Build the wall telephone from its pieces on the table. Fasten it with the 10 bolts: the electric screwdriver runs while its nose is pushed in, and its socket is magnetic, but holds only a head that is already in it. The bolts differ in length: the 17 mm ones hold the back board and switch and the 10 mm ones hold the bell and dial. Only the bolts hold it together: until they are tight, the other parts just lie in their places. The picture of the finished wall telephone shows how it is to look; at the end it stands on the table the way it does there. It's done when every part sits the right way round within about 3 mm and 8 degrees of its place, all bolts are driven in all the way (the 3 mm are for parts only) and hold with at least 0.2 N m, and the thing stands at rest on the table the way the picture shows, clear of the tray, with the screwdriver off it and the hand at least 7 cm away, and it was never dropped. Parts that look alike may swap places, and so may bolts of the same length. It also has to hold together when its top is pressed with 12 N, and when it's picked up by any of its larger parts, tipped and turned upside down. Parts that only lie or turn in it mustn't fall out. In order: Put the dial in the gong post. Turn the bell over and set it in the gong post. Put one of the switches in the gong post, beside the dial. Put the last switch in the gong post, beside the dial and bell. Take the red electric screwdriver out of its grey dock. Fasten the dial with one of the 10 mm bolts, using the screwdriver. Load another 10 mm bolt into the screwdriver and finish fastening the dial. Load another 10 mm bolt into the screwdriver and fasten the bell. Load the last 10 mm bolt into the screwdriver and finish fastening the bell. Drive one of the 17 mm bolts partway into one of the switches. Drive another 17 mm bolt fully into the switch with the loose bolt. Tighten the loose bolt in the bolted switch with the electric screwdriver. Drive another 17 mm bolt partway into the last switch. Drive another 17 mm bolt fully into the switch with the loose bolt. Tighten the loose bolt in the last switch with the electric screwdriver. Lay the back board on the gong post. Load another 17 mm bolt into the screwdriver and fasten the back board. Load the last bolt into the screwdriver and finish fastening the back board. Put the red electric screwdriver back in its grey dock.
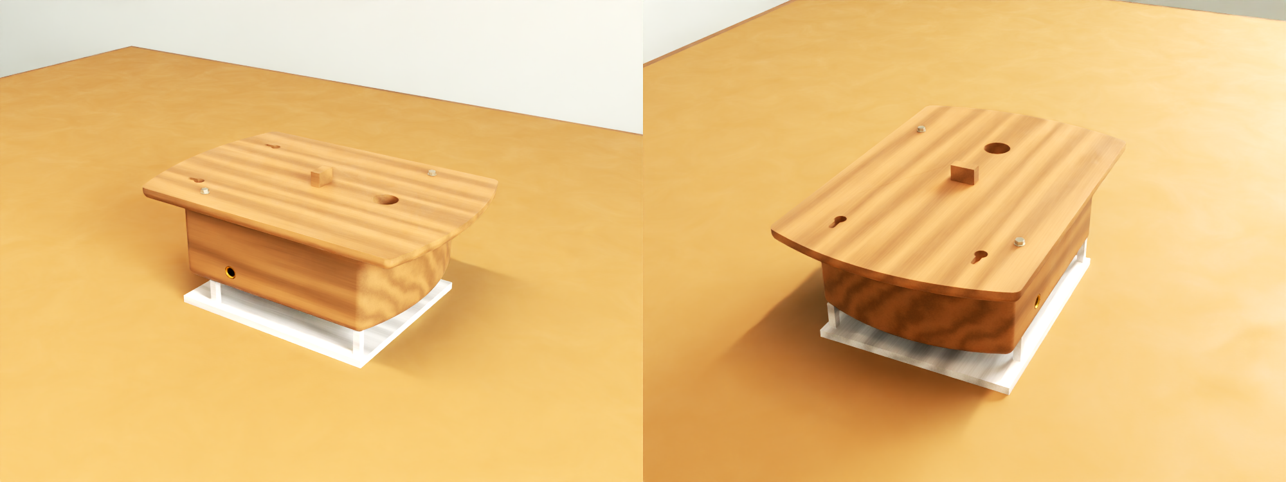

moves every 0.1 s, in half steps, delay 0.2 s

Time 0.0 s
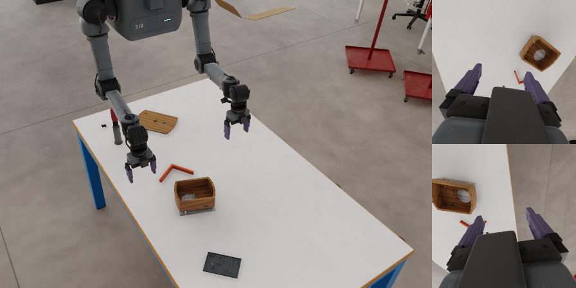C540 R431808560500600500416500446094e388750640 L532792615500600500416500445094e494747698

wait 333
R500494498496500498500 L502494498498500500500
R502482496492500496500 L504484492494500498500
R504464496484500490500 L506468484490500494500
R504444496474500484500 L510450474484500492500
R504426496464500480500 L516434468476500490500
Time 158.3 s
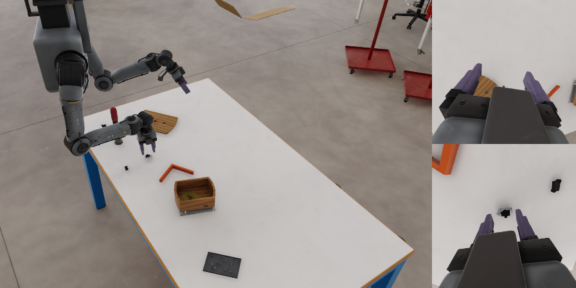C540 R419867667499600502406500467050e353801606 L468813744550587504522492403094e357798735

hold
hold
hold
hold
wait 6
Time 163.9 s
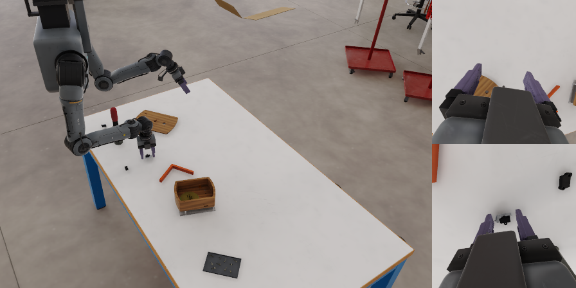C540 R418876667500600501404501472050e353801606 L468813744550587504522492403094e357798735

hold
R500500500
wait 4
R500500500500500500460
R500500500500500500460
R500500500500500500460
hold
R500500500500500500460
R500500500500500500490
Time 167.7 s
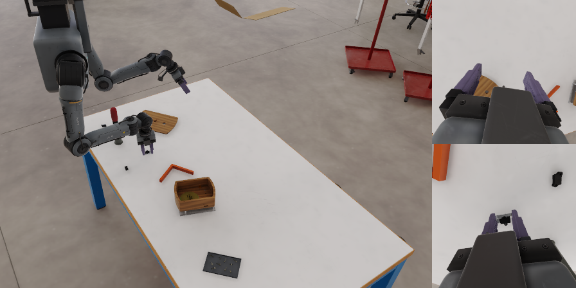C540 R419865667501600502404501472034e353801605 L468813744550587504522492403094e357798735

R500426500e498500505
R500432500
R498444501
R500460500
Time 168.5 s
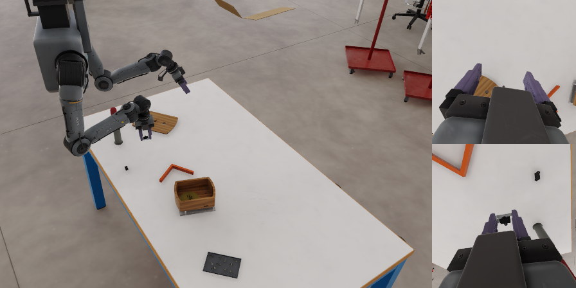C540 R418843667500600501404501472034e353801606 L468813744550587504522492403094e357798735

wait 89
B502498498
B507493492
B515486484
B523478476
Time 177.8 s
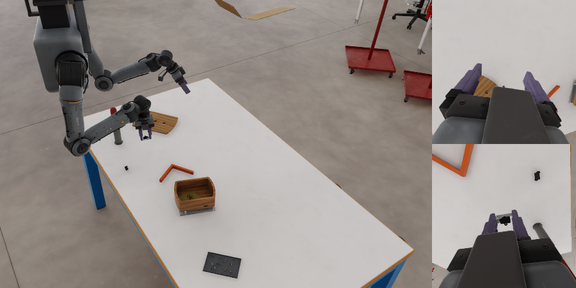C540 R419843666500600502404501473034e354801605 L470813743550587504521492403094e359798733

B530471469
B535465463
B539460458
B542456454
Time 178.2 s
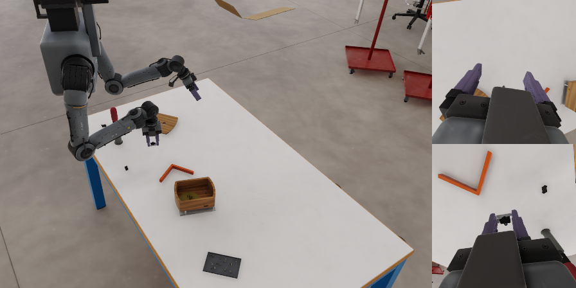C540 R434843649501600501402501482034e362801594 L491813721550587499512492401094e380798722

B544454451
B545454450
B545455451
B543457453
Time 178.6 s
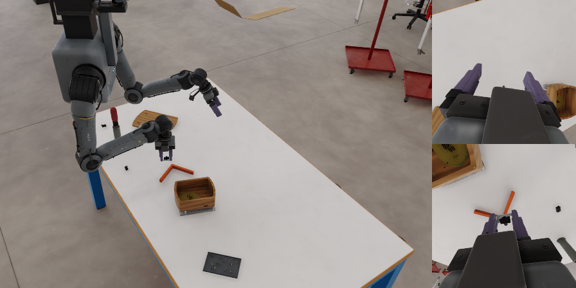C540 R453843619501600501400501497034e374801576 L521813681549587492497492400094e411798699

R498500501 B540459457
B535464462
B530470468
B524476474
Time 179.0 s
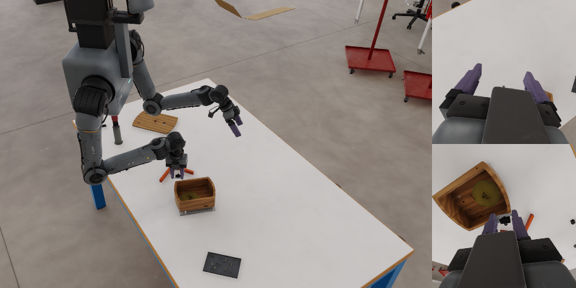C540 R467843589501600501401501510034e383801558 L542813642548587485484492402094e435798675

B517484481
B509492490
hold
hold
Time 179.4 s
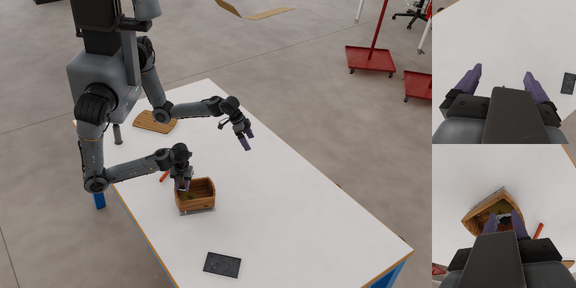C540 R472843575501600501401501516034e385801549 L550813623547587482478492403094e445798664

hold
hold
hold
hold
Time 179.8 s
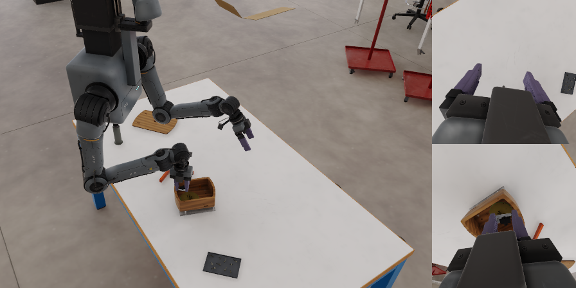C540 R471843576501600501401501516034e385801549 L549813624547587483478492403094e445798664

hold
hold
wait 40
R500500500500498500500
R501498501500494497500
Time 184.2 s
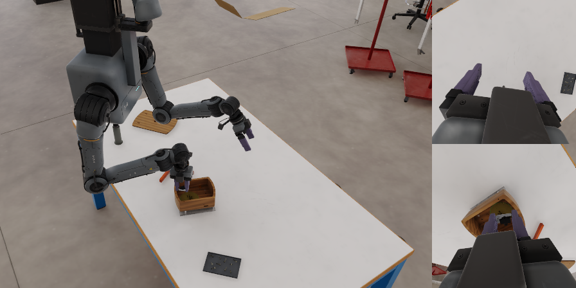C540 R471843576501600501401501516034e386801549 L550813624547587483478492403094e445798664

R503494503500488492500
R503492503499478484500
R504490504499468479500
R506486506499462476500
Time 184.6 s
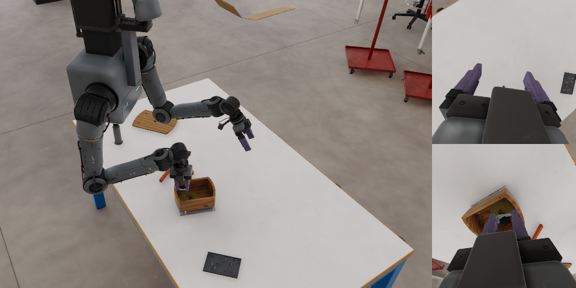C540 R472842577508600501400507506034e384801547 L550813624547587483478492403094e445798664

R507484507500458475500
R509484508500456472500
R506482508500456472500
R506482508499456473500
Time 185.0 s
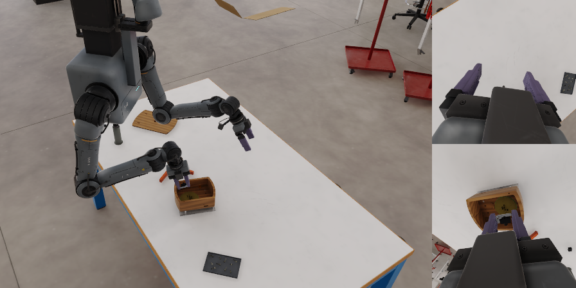C540 R474839579526596505407527475034e378799539 L550813624547587482478492403094e445798664

R506482508499456473500
R507482510499456470500e474484463
R506482511499458470500
R507480510497458469500
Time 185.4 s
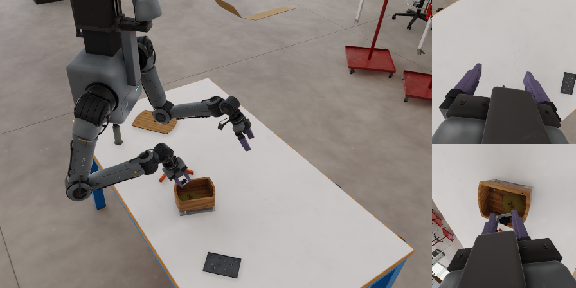C540 R475835581543589516429544446034e371796532 L550813625547587483478492403094e445798664

R509478514497460469500
R510476518494462466500
R511472520493464465500
R511470520493466462500
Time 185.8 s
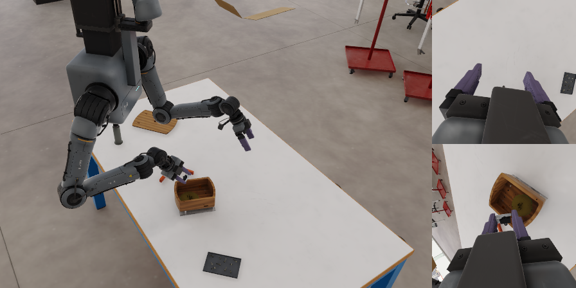C540 R477830584556577529461556426034e371791518 L550813624547587483478492403094e445798664

R511470520493466462500 L499500501500502500496
R511472520493466462500 L493500501500504494500
R511472523493466462500 L486500503500510489492
R510474524491466460500 L476504510500518480500
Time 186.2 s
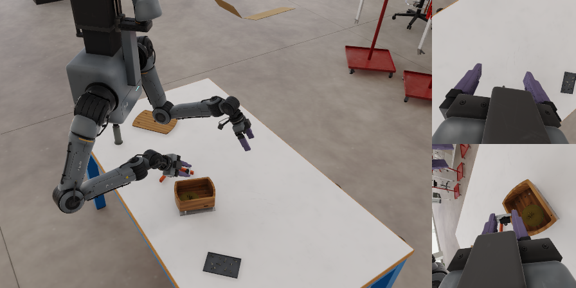C540 R480823589567561542499557418034e371787509 L549813624548586482476493403094e444798664

R509474523490468459500 L466504511500524472496
R506474523490472459500 L456506513500530466500
R506476523489474458500 L452506514500534463496
R504476524489474458500 L449506514501534462500
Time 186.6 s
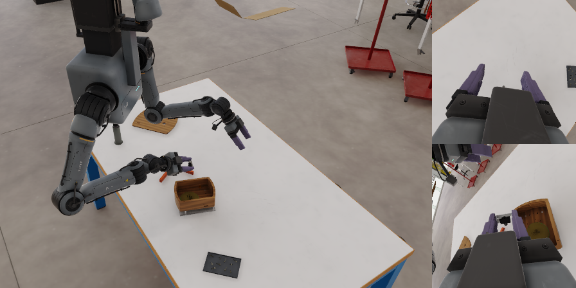C540 R482817594572543555536545418034e373785506 L542814627560575472459499409082e428801669

R503474525489474458500 L448506513501534462497
R501476524490474456500 L446504514500536460500
R500480523489474455500 L446504514499536462496
R500484523487476456500 L445506513499534462500
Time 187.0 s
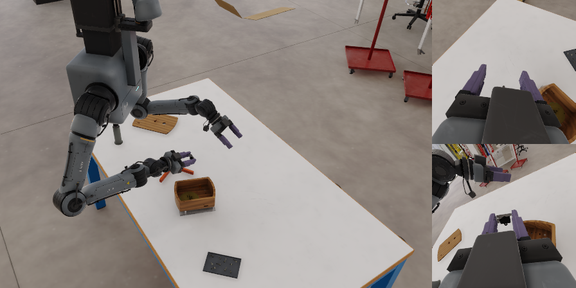C540 R482811600571524566563521425034e376784504 L530815630570556455438516423075e409800682

R500484525487476456500 L445504513500534460496
R499486527486476455500 L445502513500536460500
R500488525486478455500 L443504511499536462496
R499492524486478458500 L443506511500534463500
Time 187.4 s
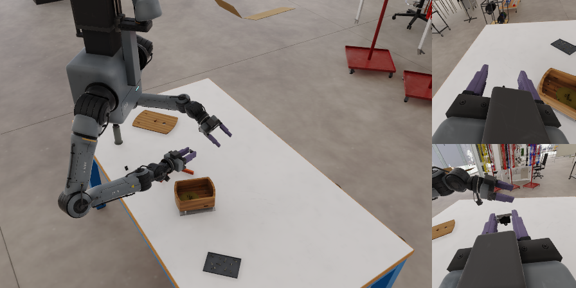C540 R482808605563508577578488438034e382785502 L517816633569535436428537442067e397795696

R494496523486476458500 L441504511500534463496
R493500524484476456500 L442504513499536462500
R493502524484476456500 L442504516500536460496
R492506523483476458500 L439504516500534460500
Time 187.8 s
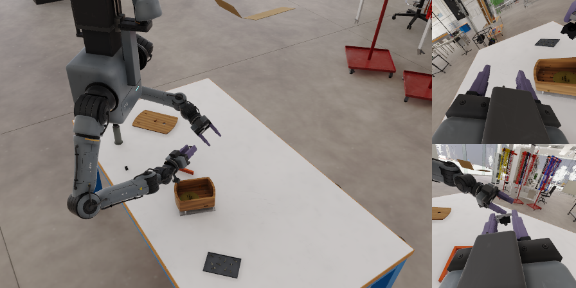C540 R480807611549498587577455455034e391785502 L504817636557516419428558461059e393789708

R490512521482474459500 L438506514499534462496
R489518523483472460500 L438510514500536463500e534478551
R490522527484470462500 L439510516501536462500
R492524531483468463500 L442508513500532463500
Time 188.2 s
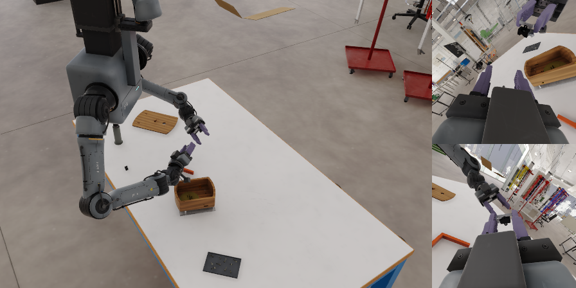C540 R478809616530497595565427477034e403785501 L490819640536503407441578479051e398783720

R496526533480468466500 L449508506500528469500
R501526533482472470500 L463506492500522477500
R504524530486476477500 L476504479501516484503
R501516521489482486500 L489502469500510492500
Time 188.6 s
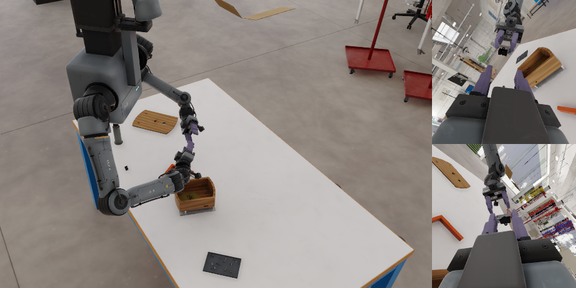C540 R477815623508505600546411501034e419783504 L479821641516496401458590490051e406779728

R501510513491488492500 L499500467
L503498475
L501498484500500500496
hold
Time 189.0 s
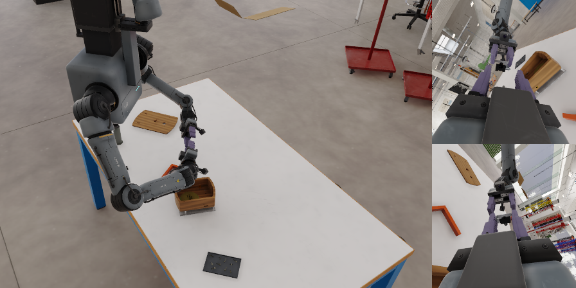C540 R477818626498511599538408511034e427782507 L478821634512496401461592492054e409781727

R500500500
L501500501500500500506
hold
L500500500
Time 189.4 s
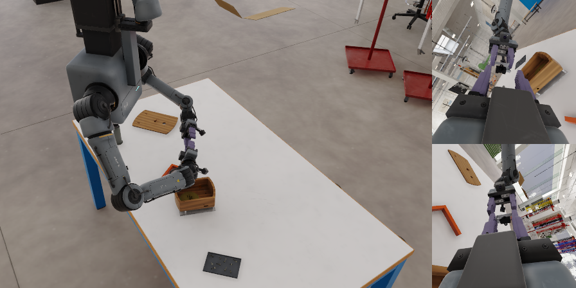C540 R477818626498511599538408511034e427782507 L478821634512496401461592492050e409781726

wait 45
L500498494
L500498489503500500500
L501498482
L501498479
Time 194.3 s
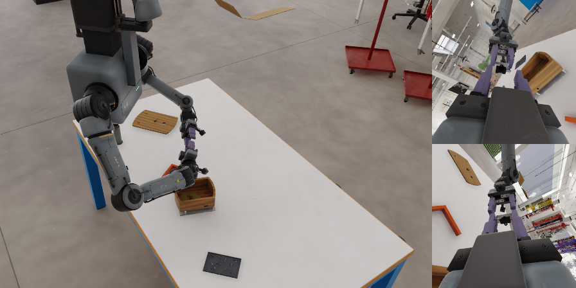C540 R477818626498511599538408511034e427782507 L478820633511496401461592492050e409782726

L500500480500498500500
L499500484
hold
L500500497
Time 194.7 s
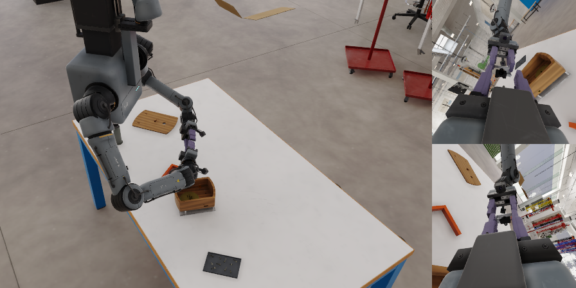C540 R477818626498511599538408511034e427782507 L478820629512497401461592492050e409783724

hold
L500500500
hold
hold
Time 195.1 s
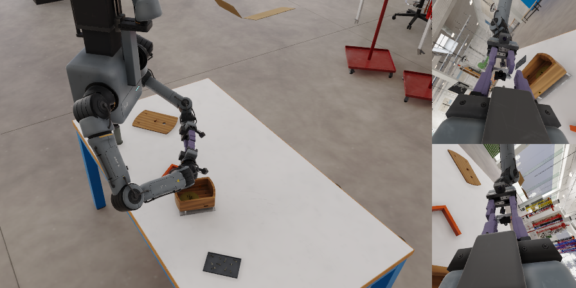C540 R477818626498511599538408511034e427782507 L478820628512497401461592492050e409783724

L500500500501500501460
L500500500501500501460
L500500500500500500460
hold
L500500500500500500462
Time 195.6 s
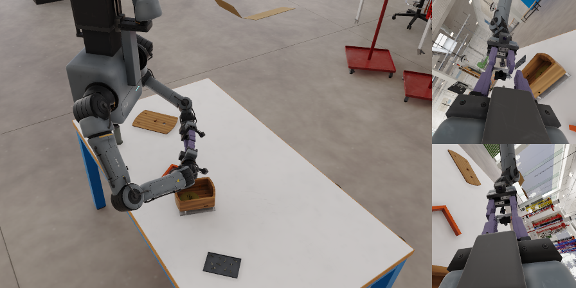C540 R477818626499511599538408511034e427782507 L478820628512498401461592493038e408783724

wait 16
R500500500500500500515
R500500500500500500508
hold
hold
hold
hold
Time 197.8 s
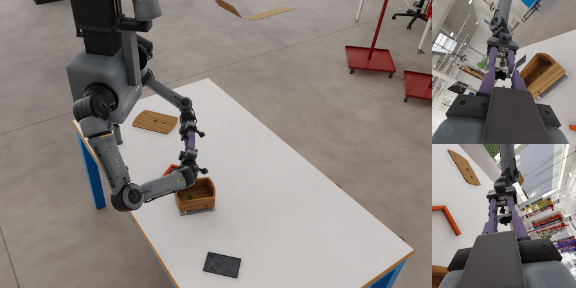C540 R477818626499511599538408511041e427782507 L478820628512498401461592493037e408783724

R500500500500500500504
R500498497
R500498489
R501496476
R501496465
R501496459
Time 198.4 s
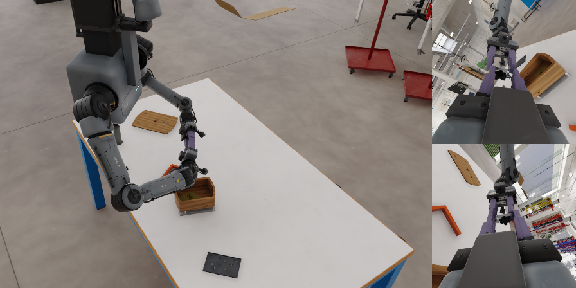C540 R477818625499511599538408511046e426781505 L478820628512498401461592493037e408783724

R501496459
R503496469
R501498482
R500500492
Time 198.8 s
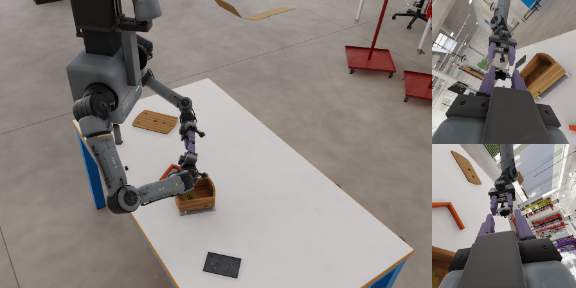C540 R478817616499511599538408511046e424778500 L478820628512498401461592493037e408783724

hold
hold
hold
hold
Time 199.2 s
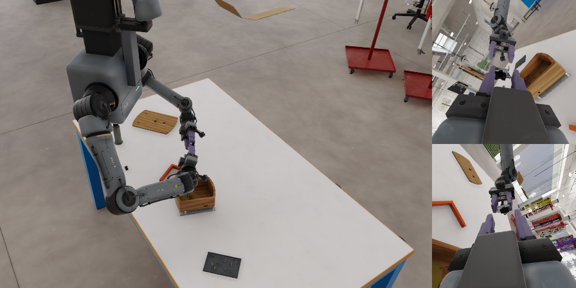C540 R478817614499511599538408511046e424777499 L478820628512498401461592493037e408783724

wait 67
R496500499 L499500499501500499500
R484500496 L499500496507498499500
R469500492 L494504492514494497500
R448498485 L491506486525490494500
R431500479 L489508480534486494500e452490497
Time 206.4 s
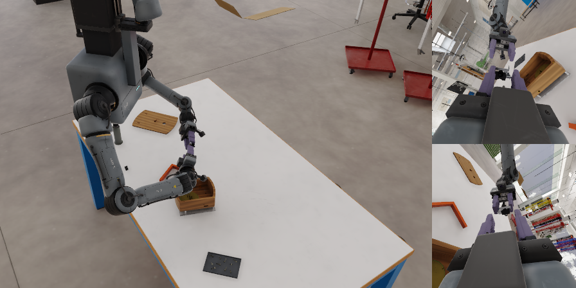C540 R474816613498511599538408511046e421777497 L478821627514503401462593497037e406782724

R415502478 L486510475541484493500
R412502478 L486512472545482491500
R418500480 L489512475547482490500
R432500483 L496514476548486491500
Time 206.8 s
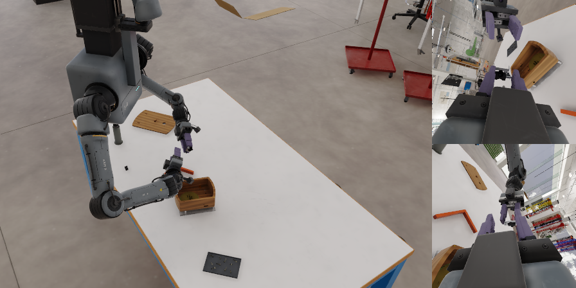C540 R457817608499511599538408511046e409774490 L475823622526531409466592522037e396780723

R453500487 L506518475548490494500
R473498493 L518524470549494496500e515540448
L530532467551500497500
R500500497 L538536465551504500500
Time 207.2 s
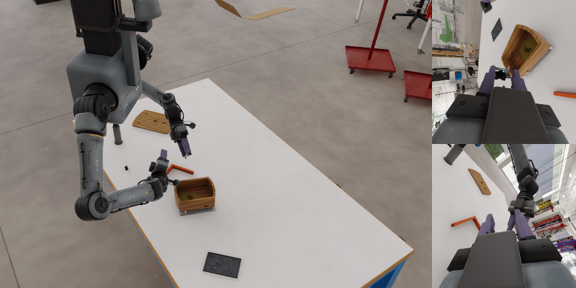C540 R445817606499511599538408511046e402770486 L476827615535560428468580551037e394785715

L542540466551506500500
L544542465552506501500
L542542463551506503500
L542538463551508503500
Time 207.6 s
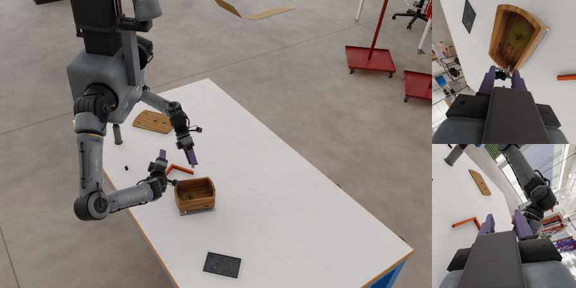C540 R445817606499511599538408511046e401770486 L485835607533583455471554579037e411797700

L542536466552508501500
L541532467548506500500
L537526472542504500500
L527520476535504501500
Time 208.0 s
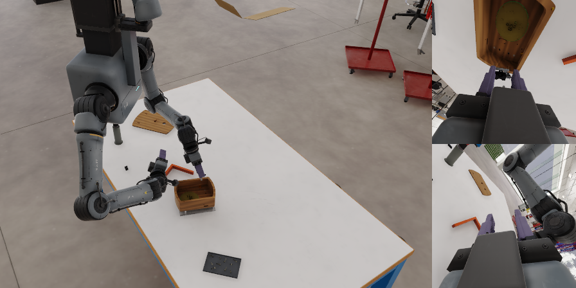C540 R445817605499511599538408511046e401770486 L494844599531594489476519595037e437799684

L517512483524504501500
L511506491514502500500
L504504499
hold
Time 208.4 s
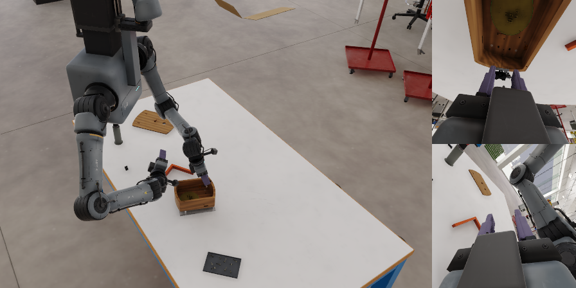C540 R445817605499511599538408511046e401770486 L499847595530595507478500598037e447798673

hold
hold
R500500500
hold
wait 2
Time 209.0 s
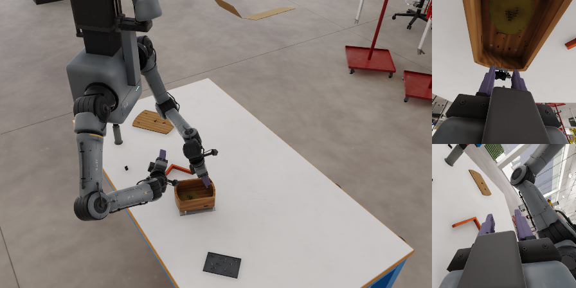C540 R445817605499511599538408511046e402770486 L499847595530595507478500598037e447797673

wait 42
L501504499
L501510499
L501520501
L500530503
L500540503
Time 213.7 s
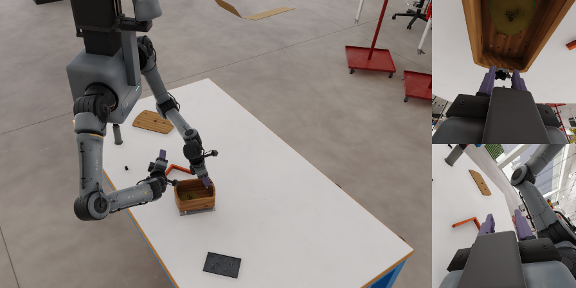C540 R445817605499511599538408511046e401770486 L499850595530595507478499598037e448797673

L501548499
L503546497
L503540500
L501530501
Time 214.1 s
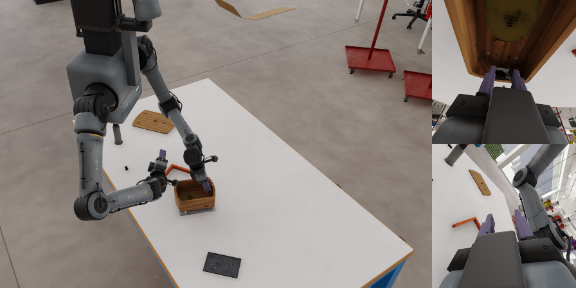C540 R445817605499511599538408511046e401770486 L499859595530595508478499597037e451796673

L501520501
L500512500
hold
hold
